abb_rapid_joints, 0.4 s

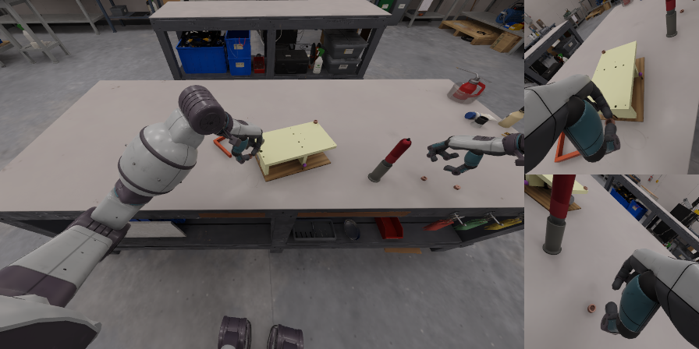R joints 73 73 -50 78 105 -53 -44, 730 -603 77, 1 1 -100, 82 57 2, 16, tips 24 33 133, 26 83 136, 8 55 93. L joints 58 35 -28 127 46 -93 19, 617 111 137, -6 -1 -100, -85 53 4, 3, tips 25 -41 133, 27 -74 135, 9 -56 78. Torso joints 416. Base. Head 8 54. Camera 215 10 598, 58 8 -81, 14 -99 0
T_ROB_R: MoveAbsJ [73.1,73.4,-49.8,78.1,104.8,-53.4,-44.0], vmax, fine, tool0;
T_ROB_R: g_MoveTo 15.5;
T_ROB_R: Set_thumb [24.5,33.1,133.2];
T_ROB_R: Set_index [25.9,83.5,135.5];
T_ROB_R: Set_middle [8.4,54.6,92.6];
T_ROB_L: MoveAbsJ [58.1,35.1,-28.1,127.0,45.6,-92.6,18.8], vmax, fine, tool0;
T_ROB_L: g_MoveTo 3.4;
T_ROB_L: Set_thumb [24.5,-41.3,133.0];
T_ROB_L: Set_index [26.9,-74.0,135.0];
T_ROB_L: Set_middle [8.6,-56.3,78.2];
Set_torso [415.7];
Set_base [0.0,0.0,0.0];
Set_head [8.0,54.0];

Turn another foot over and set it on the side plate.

T_ROB_R: MoveAbsJ [67.2,78.2,-48.2,74.6,108.1,-48.1,-43.0], vmax, fine, tool0;
T_ROB_R: g_MoveTo 15.8;
T_ROB_R: Set_thumb [24.7,33.1,133.3];
T_ROB_R: Set_index [26.0,82.7,135.6];
T_ROB_R: Set_middle [8.4,53.9,92.2];
T_ROB_L: MoveAbsJ [59.5,29.7,-34.7,124.6,36.2,-90.4,20.2], vmax, fine, tool0;
T_ROB_L: g_MoveTo 0.0;
T_ROB_L: Set_thumb [24.4,-46.3,130.9];
T_ROB_L: Set_index [27.0,-69.3,132.9];
T_ROB_L: Set_middle [8.6,-56.4,78.3];
Set_base [0.1,-0.1,0.0];
Set_head [7.9,54.0];
